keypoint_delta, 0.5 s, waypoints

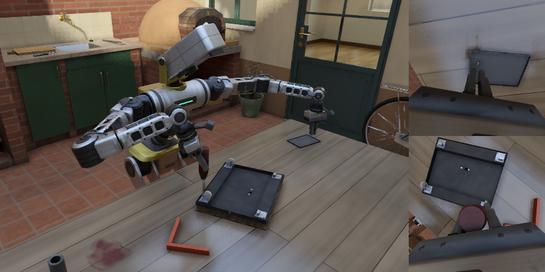R 5 571 972, 44 90 5, 11 0 -99, 35. L 572 705 1538, 0 100 -1, -92 0 -38, 7. Base. Camera 748, 0 43 90, 100 -1 0

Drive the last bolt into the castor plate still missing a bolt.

R501474502499500491497500511 L500500499496500499505500502 B500500500
